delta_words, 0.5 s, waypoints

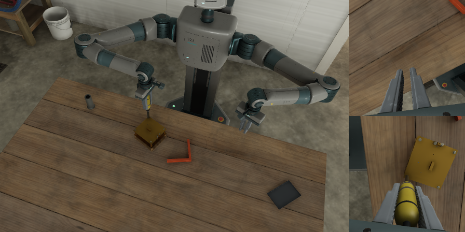R -114 1261 936, -1 100 1, -48 0 -87, 31. L 379 1250 782, 0 100 0, -77 0 64, 14. Base. Camera 1468, 2 82 57, 100 -2 0

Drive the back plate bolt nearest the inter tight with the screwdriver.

R left 1 down 7 tipaway 0 close 31 L right 0 B500500500
